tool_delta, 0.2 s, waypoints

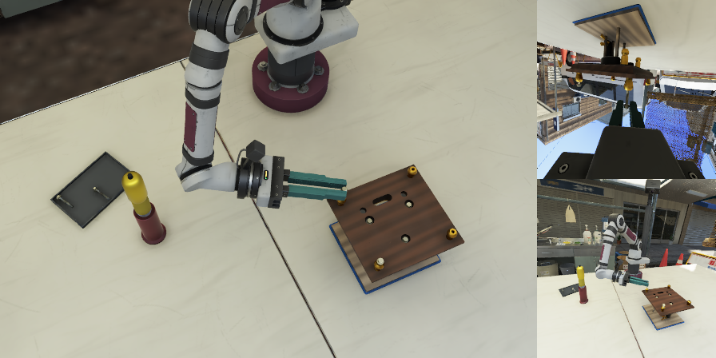R 119 848 459, 99 12 -7, 7 0 100, 11. Camera 1005, 0 87 49, 100 0 0

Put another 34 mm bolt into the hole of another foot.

R505501499500496500489
